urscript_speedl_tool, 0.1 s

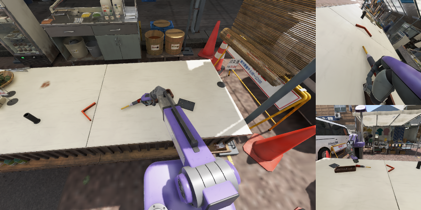R -101 839 613, -3 100 5, -95 -4 31, 0, tips 18 43 103, 20 54 102, 7 33 75, -8 29 67, -17 31 59. Base. Head -5 54. Camera 1653, 0 81 59, 100 0 0

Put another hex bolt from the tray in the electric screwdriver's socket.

speedl(in_tool([0.117, 0.183, 0.017, 0.07, -0.07, 1.03]), a=5)
rq_move(255)
set_thumb([0.000, 0.000, 0.000])
set_index([0.000, 0.000, 0.000])
set_middle([0.000, 0.000, 0.000])
set_ring([0.000, 0.000, 0.000])
set_little([0.000, 0.000, 0.000])
set_base([0.000, 0.000, 0.00])
set_head([0.00, 0.00])
